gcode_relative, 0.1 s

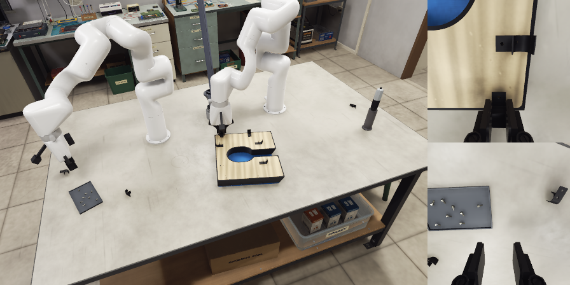R 257 -709 132, -3 8 -100, -96 -29 0, 34. L 222 -41 75, 0 0 -100, -28 -96 0, 16. Camera 1276 -383 923, -74 21 -64, 32 95 -6

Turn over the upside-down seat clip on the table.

T1 G91 G1 X-11.5 Y-13.2 Z-6.0 A1.8 B0.4 C-2.9 S34.0
T2 G91 G1 X0.3 Y0.2 Z0.0 A0.0 B0.0 C0.0 S9.0
